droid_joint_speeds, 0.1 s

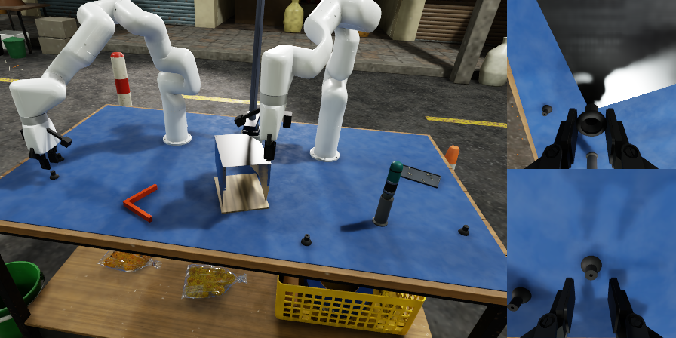R joints -7 24 -35 118 20 45 -144, 450 -659 76, 0 1 -100, 100 0 0, 36. L joints 90 -3 -63 119 -3 63 -61, 473 126 226, 0 0 -100, -100 0 0, 29. Camera 1356 196 705, -84 -11 -53, -15 99 4

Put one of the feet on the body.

[0.01, 0.06, -0.02, -0.01, 0.07, -0.02, -0.06, 0.60, 0.00, -0.01, 0.00, 0.00, -0.01, 0.00, 0.00, 1.00]
